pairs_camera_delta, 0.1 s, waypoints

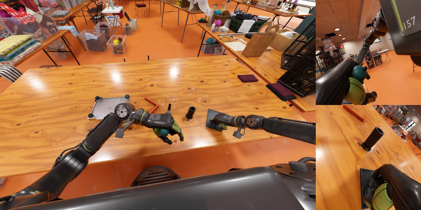R 363 140 671, -1 61 79, -62 -62 48, 0, tips 18 40 104, 19 54 106, 7 45 62, -10 43 56, -22 42 51. L 67 135 406, 58 75 31, -79 41 46, 21, tips 15 -22 125, 15 -71 125, 7 -44 74, -10 -37 71, -22 -33 68. Base. Head -8 52. Camera 611, 0 -62 -79

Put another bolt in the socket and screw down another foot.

R: position x=+2 y=+0 z=+0 rotation rx=-0.4 ry=+0.2 rz=-0.2 thumb thumb_x=+2 thumb_y=+9 thumb_z=-4 index index_x=+2 index_y=-7 index_z=-4 middle middle_x=+0 middle_y=+0 middle_z=+1 ring ring_x=+0 ring_y=+0 ring_z=+0 little little_x=+1 little_y=-1 little_z=+1 | L: position x=+0 y=-1 z=+1 rotation rx=+0.4 ry=-0.2 rz=+0.1 grip=-2 thumb thumb_x=+0 thumb_y=-2 thumb_z=-1 index index_x=+0 index_y=+0 index_z=+0 middle middle_x=+0 middle_y=+0 middle_z=-1 ring ring_x=+0 ring_y=-6 ring_z=-11 little little_x=+0 little_y=-6 little_z=-15 | base forward=+0 left=+0 turn_left=+0.0 | head pan=-0.4 tilt=-0.1
